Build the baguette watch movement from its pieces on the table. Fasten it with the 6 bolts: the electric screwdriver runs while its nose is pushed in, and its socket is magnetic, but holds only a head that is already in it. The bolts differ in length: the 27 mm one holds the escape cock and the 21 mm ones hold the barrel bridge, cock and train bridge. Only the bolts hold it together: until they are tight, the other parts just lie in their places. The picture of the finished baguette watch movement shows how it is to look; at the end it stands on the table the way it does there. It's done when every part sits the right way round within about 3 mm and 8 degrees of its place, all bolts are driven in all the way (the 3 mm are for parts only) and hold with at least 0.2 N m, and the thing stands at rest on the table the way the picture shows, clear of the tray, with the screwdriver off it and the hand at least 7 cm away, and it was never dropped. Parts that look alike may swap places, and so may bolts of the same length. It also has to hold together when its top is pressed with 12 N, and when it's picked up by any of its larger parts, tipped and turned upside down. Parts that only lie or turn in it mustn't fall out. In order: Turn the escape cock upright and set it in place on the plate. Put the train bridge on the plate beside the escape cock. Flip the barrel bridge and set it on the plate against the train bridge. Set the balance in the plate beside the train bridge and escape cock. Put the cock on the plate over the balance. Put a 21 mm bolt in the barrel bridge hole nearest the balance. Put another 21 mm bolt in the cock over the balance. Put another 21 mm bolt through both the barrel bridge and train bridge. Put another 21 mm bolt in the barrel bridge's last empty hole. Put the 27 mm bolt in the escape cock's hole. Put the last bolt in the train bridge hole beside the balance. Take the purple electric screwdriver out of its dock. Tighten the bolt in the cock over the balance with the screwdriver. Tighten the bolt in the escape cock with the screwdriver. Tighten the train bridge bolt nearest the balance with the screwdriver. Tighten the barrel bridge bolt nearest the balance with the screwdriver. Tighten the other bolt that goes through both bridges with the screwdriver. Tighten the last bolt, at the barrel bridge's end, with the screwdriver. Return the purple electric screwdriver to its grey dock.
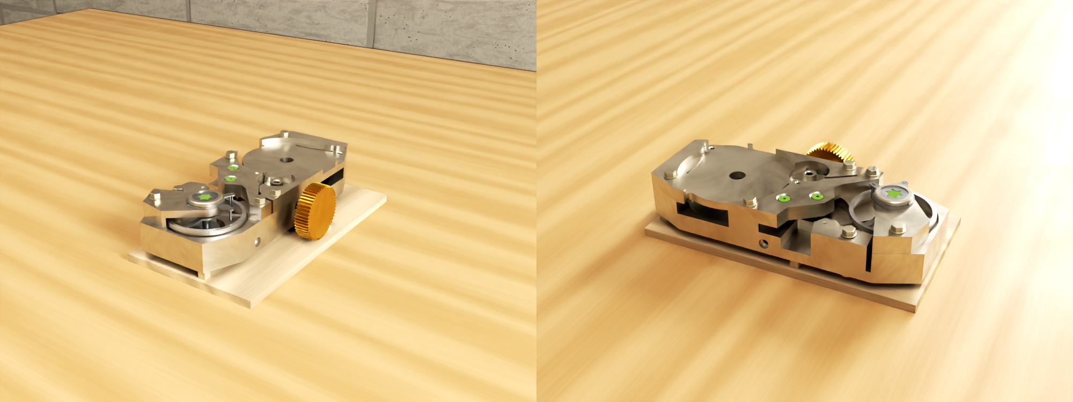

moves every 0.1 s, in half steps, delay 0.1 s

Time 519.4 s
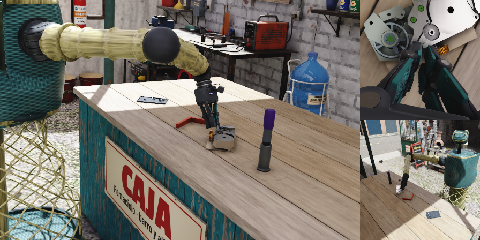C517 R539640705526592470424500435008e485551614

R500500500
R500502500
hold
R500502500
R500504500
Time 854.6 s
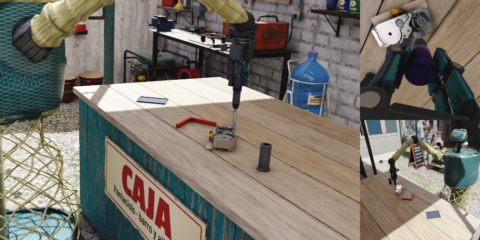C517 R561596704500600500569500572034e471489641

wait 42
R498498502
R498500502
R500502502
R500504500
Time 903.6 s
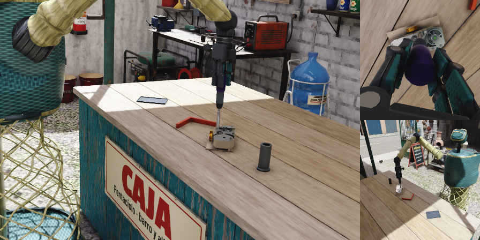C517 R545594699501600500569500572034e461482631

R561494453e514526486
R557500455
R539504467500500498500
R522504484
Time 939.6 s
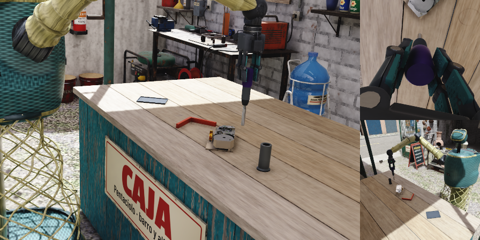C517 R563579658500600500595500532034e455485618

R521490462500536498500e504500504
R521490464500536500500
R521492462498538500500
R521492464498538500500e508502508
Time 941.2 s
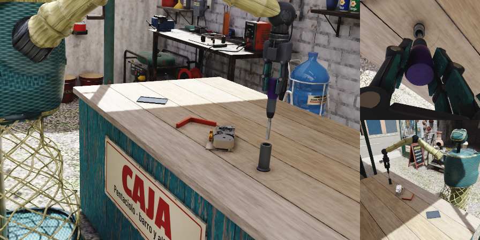C517 R580582631500600499583499444034e463490625

hold
hold
R498496502
hold
hold
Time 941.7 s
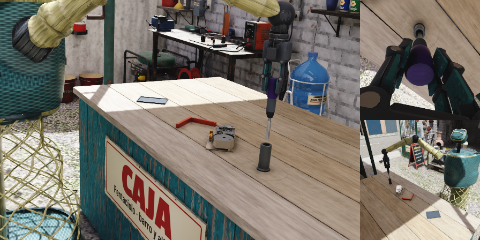C517 R579582631500600499583499444034e463489625

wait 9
R498504502
R498518504
R500534504
R500544504
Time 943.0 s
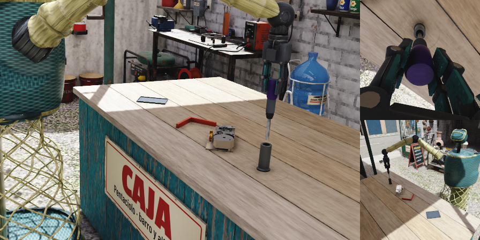C517 R579583631500600499583499444034e464490625

R498550502e512522492
R498550502
R498550500
R498550502
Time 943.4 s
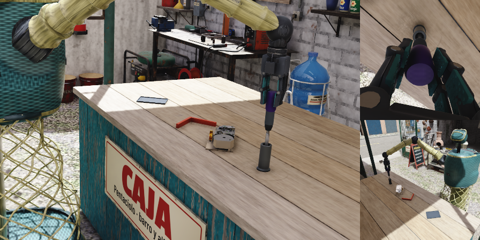C517 R579595631500600499583499444034e466494624

R498542502
R498530502
R498518502
R498510502
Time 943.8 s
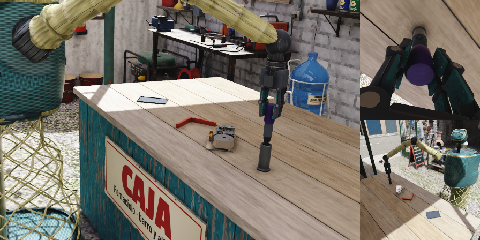C517 R580605631500600499583499444034e469498625

R498508500
R498510500
Re502508492
hold
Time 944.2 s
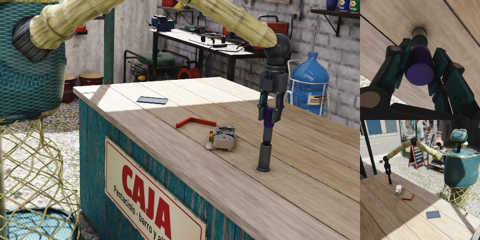C517 R579608631501600499583499444034e470499625

hold
hold
hold
R498496502500500500519
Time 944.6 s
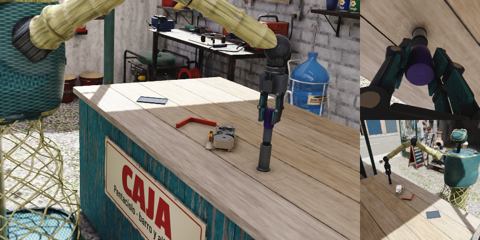C517 R579608631500600499583499444034e470500624

R498498502
hold
hold
hold
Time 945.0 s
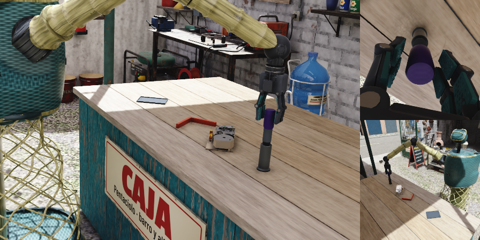C517 R579608631500600499583499444054e470499624

R500492500
R500482500
R500466500
R498450500
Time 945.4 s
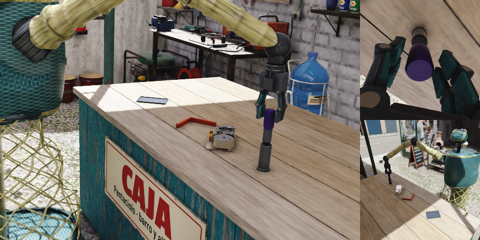C517 R580606631500600499583499444054e470499624

R498440502
R498438502
R498446502e488484498
R500460502
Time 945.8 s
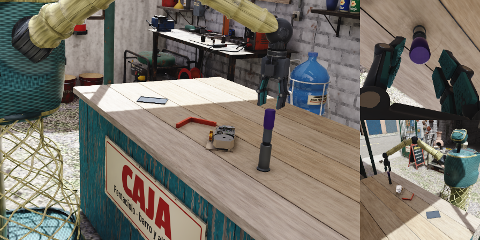C517 R579593631501600499583499444054e467494625

R500478500
hold
hold
R498498502
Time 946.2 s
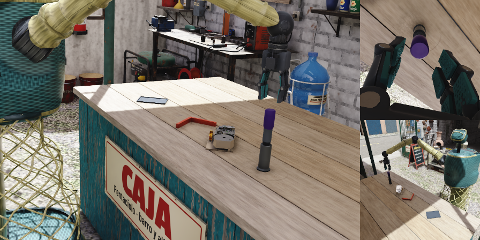C517 R580590631500600499583499444054e465492624

hold
hold
hold
hold
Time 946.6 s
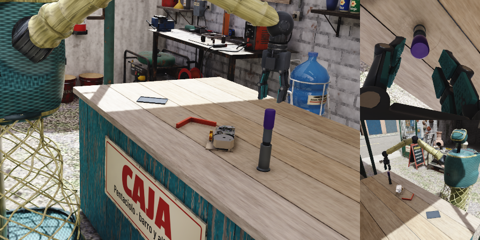C517 R579590631500600499583499444054e465492624

hold
hold
hold
hold
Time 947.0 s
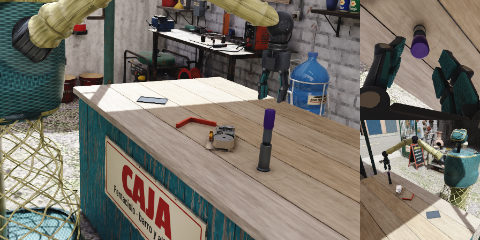C517 R579590631500600499583499444054e465492624

done
